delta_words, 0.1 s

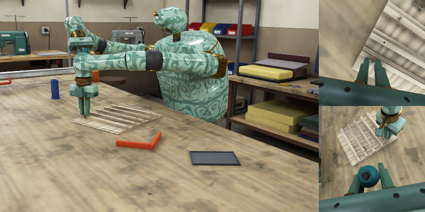R -342 213 1558, 35 80 -49, -82 0 -58, 29. L -310 403 1346, 0 100 0, 95 0 -31, 14. Base. Camera 439, 0 26 96, 100 -2 0

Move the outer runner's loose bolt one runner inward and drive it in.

R up 1 close 28 L right 1 cw 18 B500500500
